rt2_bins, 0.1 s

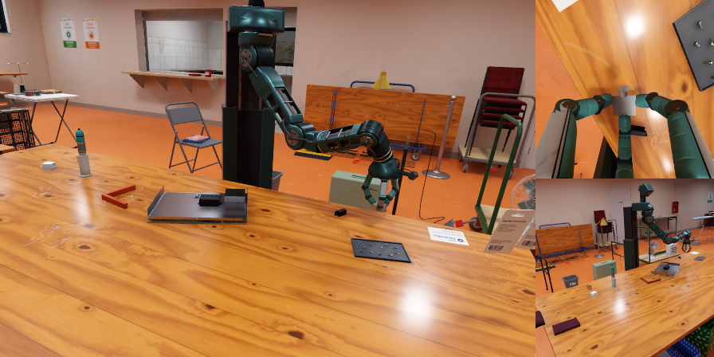R 473 359 70, 0 0 -100, 14 -99 0, 29, tips 0 -28 151, 21 12 151, -14 8 148. Base. Camera 1385 -189 494, -92 18 -34, 17 98 5

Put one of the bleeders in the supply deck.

0 123 116 131 128 128 116 229 128 128 128 128 128 128 128 128 128 128 128 128
